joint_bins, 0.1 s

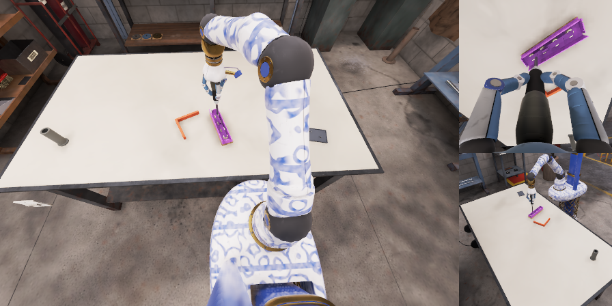R joints -5 36 21 75 -13 69 -107, 583 179 188, 5 3 -100, -70 72 -1, 22, tips 0 -19 146, 17 8 146, -16 10 147. Torso joints 454. Base. Camera 6 148 700, 48 -2 -88, -5 -100 0

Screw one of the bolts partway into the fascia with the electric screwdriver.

128 128 128 128 128 128 128 13 128 128 128 128 128 128 128 128 128 128 128 128 128
